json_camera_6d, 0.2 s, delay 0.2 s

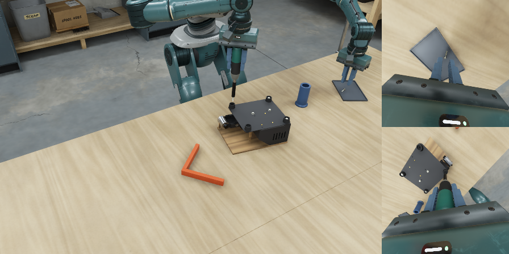R 142 -194 1121, 0 78 63, -97 -16 20, 30. L 621 -185 1419, 0 78 63, -66 -47 59, 16. Base. Camera 794, 0 -78 -63
{"right": {"position": [0.142, -0.194, 1.121], "rotation": [-0.259, 0.609, -0.750, -0.966, -0.162, 0.202], "gripper": 0.030}, "left": {"position": [0.621, -0.185, 1.419], "rotation": [-0.752, 0.416, -0.511, -0.659, -0.471, 0.587], "gripper": 0.016}, "base": [0.000, 0.000, 0.000]}

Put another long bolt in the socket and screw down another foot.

{"right": {"position": [0.141, -0.189, 1.123], "rotation": [-0.259, 0.602, -0.756, -0.966, -0.160, 0.203], "gripper": 0.000}, "left": {"position": [0.621, -0.185, 1.419], "rotation": [-0.752, 0.416, -0.511, -0.659, -0.470, 0.587], "gripper": 0.016}, "base": [0.000, 0.000, 0.000]}
